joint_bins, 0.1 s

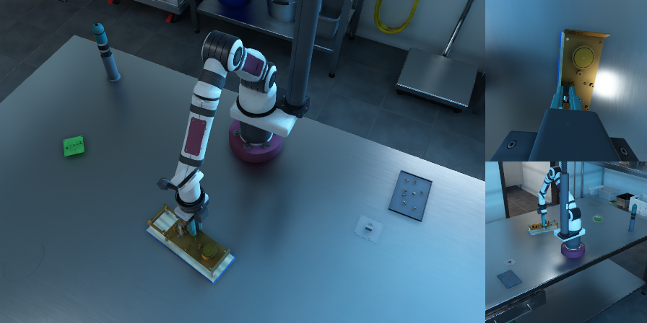R joints -1 34 110 -11 41 -87, 383 3 68, 1 -1 -100, 98 -21 1, 11. Camera 804 348 1128, -52 -25 -82, -44 90 0

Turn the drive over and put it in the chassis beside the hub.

128 128 128 128 128 128 79
